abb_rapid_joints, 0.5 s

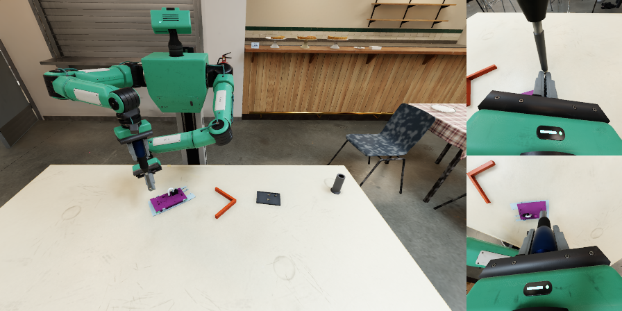R joints 99 19 -93 83 -83 89 23, 643 -35 1061, 2 3 -100, 65 -76 0, 37. L joints 69 3 -100 90 11 -106 -86, 632 -34 886, 81 37 -46, 27 -93 -27, 3. Torso joints 648. Base. Camera 1297 309 1510, -83 0 -56, -1 100 1
T_ROB_R: MoveAbsJ [98.5,19.2,-92.9,83.1,-82.7,88.8,23.4], vmax, fine, tool0;
T_ROB_R: g_MoveTo 37.2;
T_ROB_L: MoveAbsJ [68.8,3.1,-100.3,89.5,10.9,-106.2,-85.9], vmax, fine, tool0;
T_ROB_L: g_MoveTo 2.6;
Set_torso [648.1];
Set_base [0.0,0.0,0.0];

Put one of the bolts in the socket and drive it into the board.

T_ROB_R: MoveAbsJ [98.6,19.2,-92.9,83.1,-82.7,88.9,23.5], vmax, fine, tool0;
T_ROB_R: g_MoveTo 0.2;
T_ROB_L: MoveAbsJ [69.1,3.2,-100.1,89.9,10.8,-106.5,-85.9], vmax, fine, tool0;
T_ROB_L: g_MoveTo 0.4;
Set_base [0.0,-0.1,0.0];
